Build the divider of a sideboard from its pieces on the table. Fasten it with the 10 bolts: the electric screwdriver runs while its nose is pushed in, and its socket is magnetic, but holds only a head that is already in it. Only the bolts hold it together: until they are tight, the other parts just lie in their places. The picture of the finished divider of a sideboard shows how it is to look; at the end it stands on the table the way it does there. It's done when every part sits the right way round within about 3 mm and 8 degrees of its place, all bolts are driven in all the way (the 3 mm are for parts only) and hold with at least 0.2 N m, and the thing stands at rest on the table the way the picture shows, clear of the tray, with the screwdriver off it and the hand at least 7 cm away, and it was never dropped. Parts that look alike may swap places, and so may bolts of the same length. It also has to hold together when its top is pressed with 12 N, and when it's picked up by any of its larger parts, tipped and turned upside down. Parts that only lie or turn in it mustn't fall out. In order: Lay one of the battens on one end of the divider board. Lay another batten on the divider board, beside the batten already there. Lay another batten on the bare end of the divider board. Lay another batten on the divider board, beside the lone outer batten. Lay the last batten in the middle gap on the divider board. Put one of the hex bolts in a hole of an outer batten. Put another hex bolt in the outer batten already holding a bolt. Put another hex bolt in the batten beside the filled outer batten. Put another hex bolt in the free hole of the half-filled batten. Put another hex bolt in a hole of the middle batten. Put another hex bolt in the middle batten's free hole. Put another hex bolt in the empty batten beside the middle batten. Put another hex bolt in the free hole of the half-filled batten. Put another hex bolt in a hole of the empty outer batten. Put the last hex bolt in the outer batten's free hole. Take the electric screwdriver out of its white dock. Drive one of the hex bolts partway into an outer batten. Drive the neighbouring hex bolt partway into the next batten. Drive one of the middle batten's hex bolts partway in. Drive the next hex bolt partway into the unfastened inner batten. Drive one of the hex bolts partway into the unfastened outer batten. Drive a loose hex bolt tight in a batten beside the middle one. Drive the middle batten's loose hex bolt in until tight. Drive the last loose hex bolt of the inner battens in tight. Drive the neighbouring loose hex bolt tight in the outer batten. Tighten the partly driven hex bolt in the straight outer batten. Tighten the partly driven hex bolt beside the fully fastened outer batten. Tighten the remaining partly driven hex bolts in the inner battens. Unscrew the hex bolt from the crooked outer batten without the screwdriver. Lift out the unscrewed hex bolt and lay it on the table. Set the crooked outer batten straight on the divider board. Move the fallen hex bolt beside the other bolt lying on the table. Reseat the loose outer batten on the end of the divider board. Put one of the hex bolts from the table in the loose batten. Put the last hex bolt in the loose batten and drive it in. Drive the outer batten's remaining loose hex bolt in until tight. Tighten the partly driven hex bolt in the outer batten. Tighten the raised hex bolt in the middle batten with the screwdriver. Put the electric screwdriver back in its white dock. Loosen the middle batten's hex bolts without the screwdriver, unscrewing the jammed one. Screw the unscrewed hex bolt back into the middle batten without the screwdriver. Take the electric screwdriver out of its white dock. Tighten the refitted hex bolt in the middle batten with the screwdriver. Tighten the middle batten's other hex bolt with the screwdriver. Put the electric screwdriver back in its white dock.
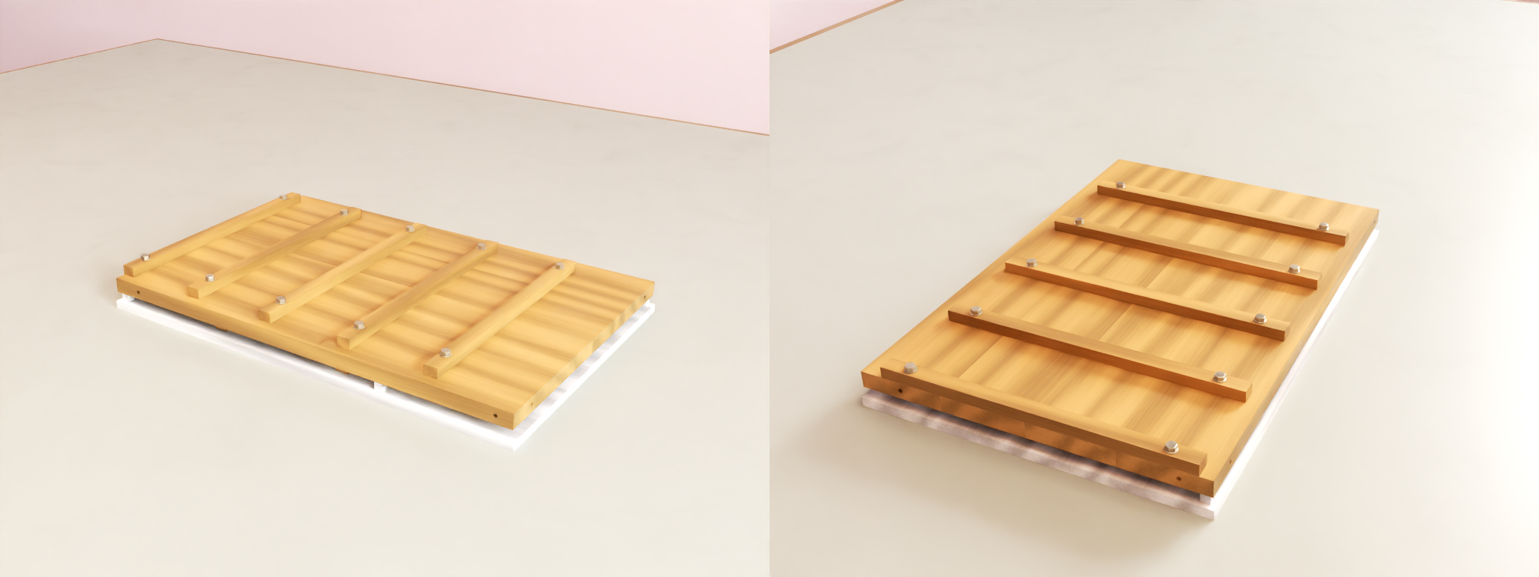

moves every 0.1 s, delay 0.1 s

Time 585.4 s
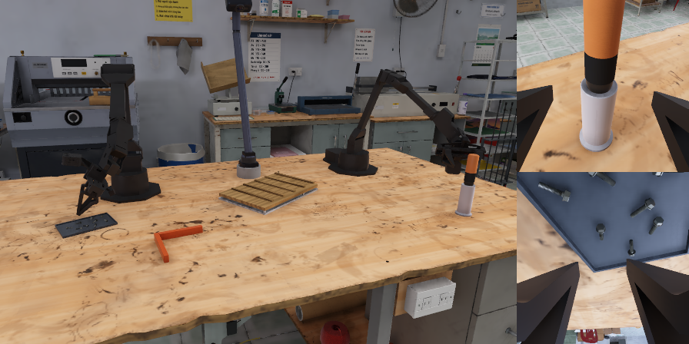C517 R372613503447583484529500404030 L666590541470538413406503534063

R499506499499500501488
R499513499
R498518500500500501500
R499518500
R499515500
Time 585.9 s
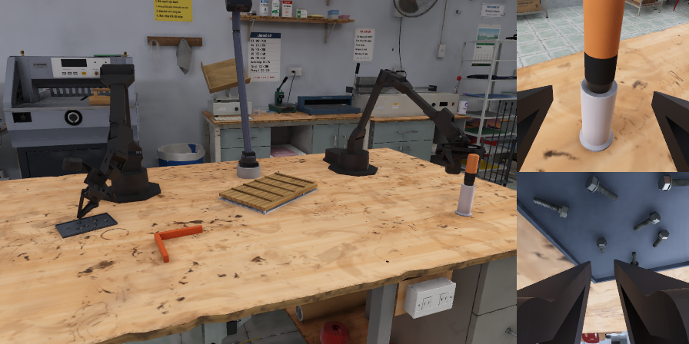C517 R371618503446582484529500404015 L666590541470538413406503534063

R499511500
R499507499
hold
hold
R500500500
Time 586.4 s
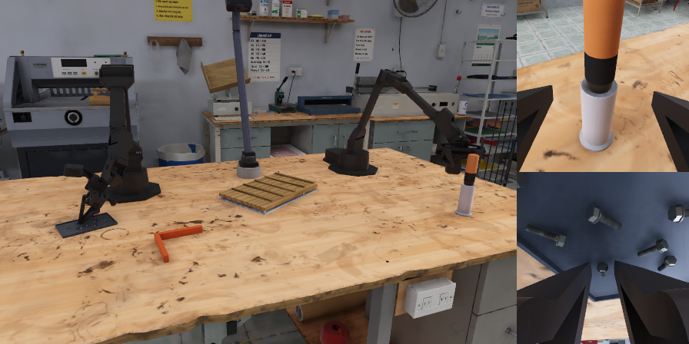C517 R371621503446582484529500404015 L666590541470538413406503534063

R500500500499500499485
hold
hold
hold
hold
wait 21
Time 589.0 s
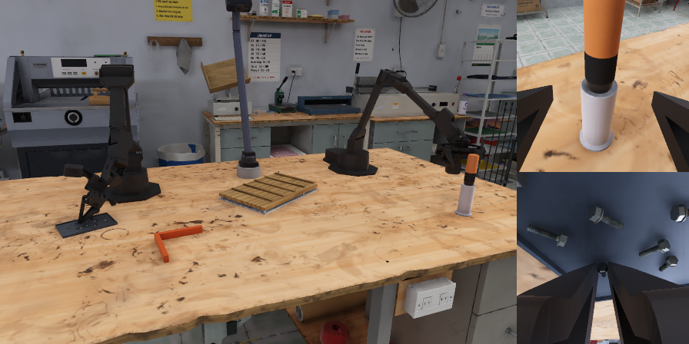C517 R371621503446582484529500404006 L666590541470538413406503534063

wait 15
R501499499
R500494497498500500500
R501488495
R503480493497500499500
R507473489
R518474480495500496500
R530480471494499494500
R544485462491499492500
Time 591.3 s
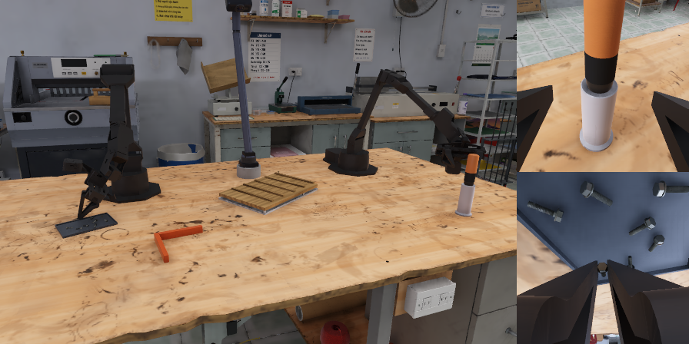C517 R373616501447583483529500404006 L666590541470538413406503534063

R554488457489499490500
R562491457490499489500
R566492460490498488500
R568492465491498488500
R571492470491498487500
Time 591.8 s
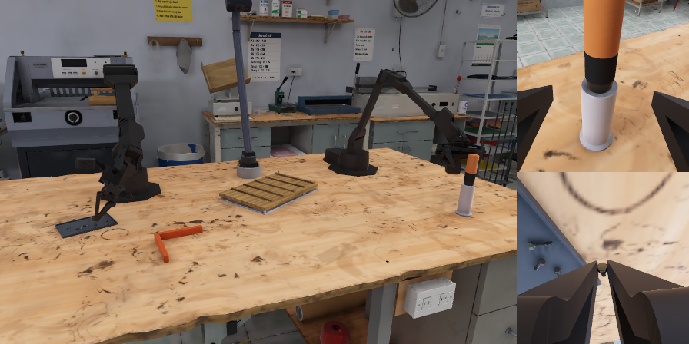C517 R395612486459587472530484406006 L666590541470538413406503534063

R573492475492498487500
R575492479493498486500
R576491484494498486500
R577491488495497485500
R577491493495497485500
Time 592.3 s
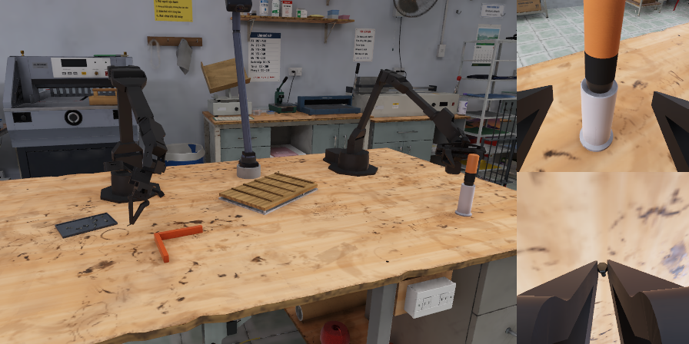C517 R420611479473590465528473408006 L666590541470538413406503534063

R577491497496498485500
R577490502497498485500
R578490506498498485500
R577490511498498485500
R576490514499498485500
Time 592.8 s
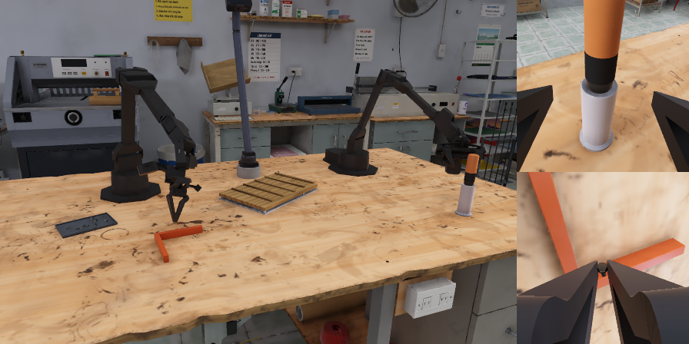C517 R449610479491592462525465410006 L666590541470538413406503534063

R575489518500498485500
R574488522501498485500
R573488525502498485500
R573488529502498485500
R571488533503498486500
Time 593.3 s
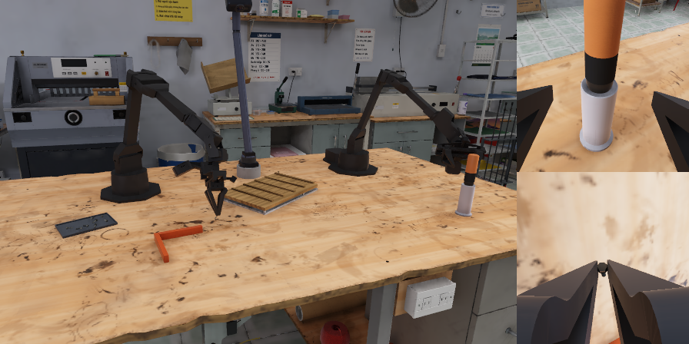C517 R479608489510593464520463409006 L666590541470538413406503534063

R569488537504498486500
R567488540504498486500
R564488542505498486500
R562488545506498486500
R560487547507498487500
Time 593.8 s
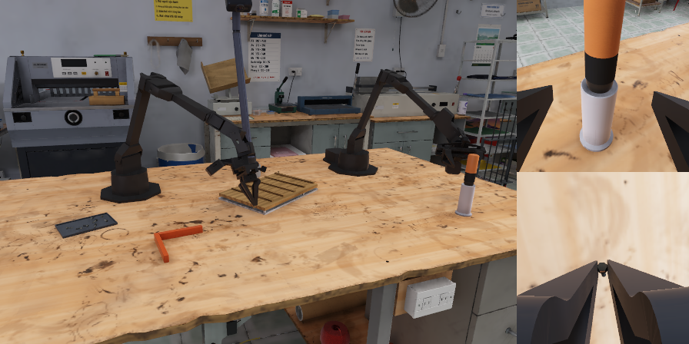C517 R501607503524593470516466407006 L666590541470538413406503534063

R558486550507499487500
R556485553508499488500
R553486556508498488500
R551486558509498489500
R548486560509498489500
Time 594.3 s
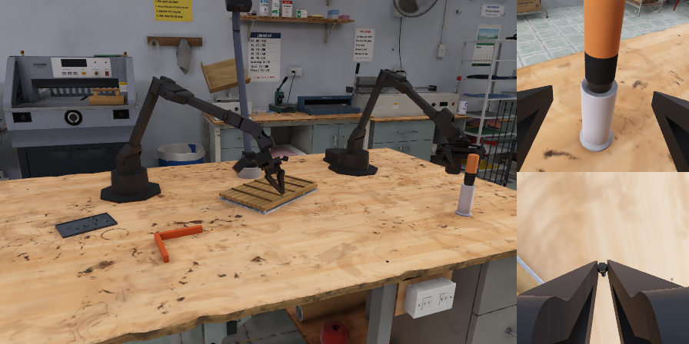C517 R522605523537591481514474404006 L666590541470538413406503534063

R546486561510498489500
R542486564510498490500
R539485565511498490500
R537485567511498490500
R535484568512498491500
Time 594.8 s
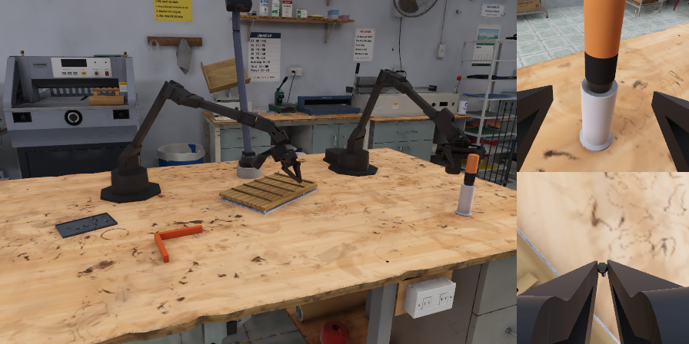C517 R538604547547588495514487402006 L666590541470538413406503534063

R532485569512498491500
R529486569512498492500
R524489563511499493500
R519493553509501494500
R513501534506504496500
